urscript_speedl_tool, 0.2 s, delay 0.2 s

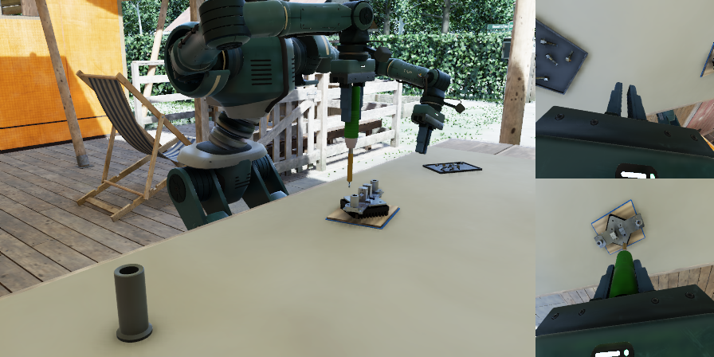R 184 152 1081, 0 100 0, -67 0 -74, 31. L 452 300 1413, -24 93 -29, -71 -37 -60, 11. Base. Camera 379, 0 26 96, 100 1 0

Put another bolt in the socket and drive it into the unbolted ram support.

speedl(in_tool([0.000, 0.000, 0.000, 0.00, 0.00, 0.00]), a=5) # right
rq_move(255) # right
speedl(in_tool([0.056, -0.155, -0.001, 0.59, 0.15, -0.90]), a=5) # left
rq_move(230) # left
set_base([0.000, 0.000, 0.00])
